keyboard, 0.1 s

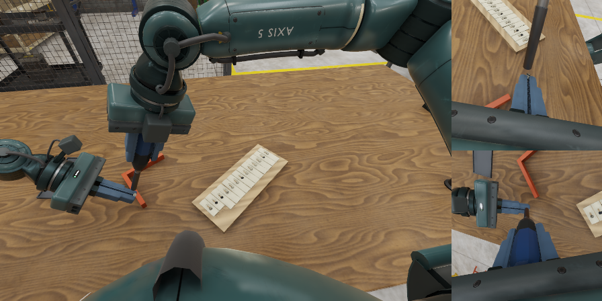R -147 255 239, -42 91 -1, 83 39 40, 29. L -214 387 232, 80 59 1, 1 1 -100, 2. Base. Camera 483, 0 72 69, 100 0 0

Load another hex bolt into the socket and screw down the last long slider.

R> x28 L> r3 w1 x2
